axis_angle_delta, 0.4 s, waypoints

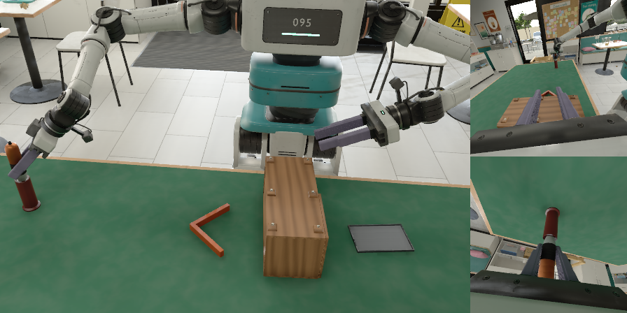R 429 -733 132, 19 -68 -71, 97 26 0, 33. L 392 62 265, 16 -94 -31, -99 -17 0, 40. Base. Camera 1275 -68 813, -82 -8 -57, -10 99 1

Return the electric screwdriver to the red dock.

right position: 0.0 0.1 -0.4; rotation: -0.08 -0.26 -0.96 0.4; gripper: 2.3
left position: 0.0 0.0 0.0; rotation: -0.79 0.52 -0.34 0.3
base: 0.0 0.0 0.0
